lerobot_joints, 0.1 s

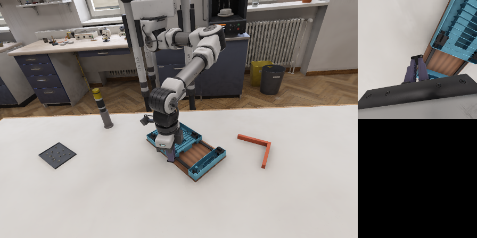R joints -52 98 103 86 81 77 69, 804 98 86, 0 0 -100, -98 20 0, 7. Torso joints 624. Base. Camera 1260 190 573, -81 -9 -58, -6 99 -8
{"j1.pos": -51.6, "j2.pos": 97.6, "j3.pos": 103.5, "j4.pos": 86.2, "j5.pos": 81.3, "j6.pos": 77.2, "j7.pos": 68.7, "grip.pos": 6, "t1.pos": 624.3, "forward.pos": 0.0, "left.pos": 0.0, "turn_left.pos": 0.0}

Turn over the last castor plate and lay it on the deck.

{"j1.pos": -53.3, "j2.pos": 96.1, "j3.pos": 103.3, "j4.pos": 81.8, "j5.pos": 82.3, "j6.pos": 77.6, "j7.pos": 91.3, "grip.pos": 0, "t1.pos": 624.3, "forward.pos": 0.0, "left.pos": 0.1, "turn_left.pos": 0.0}
